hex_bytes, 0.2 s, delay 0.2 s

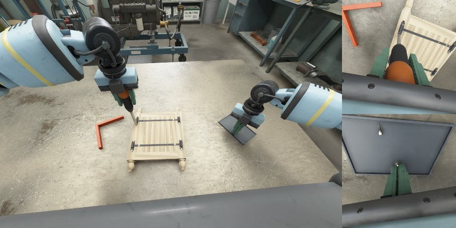R 296 492 287, -16 97 -20, 78 0 -62, 2. L -160 323 311, 0 100 0, 99 0 14, 37. Base. Head -5 52. Camera 1269, 0 79 62, 100 0 0

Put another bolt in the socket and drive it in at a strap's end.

7AD7D176583280679DFFF810801829800800800FFF800800800800800
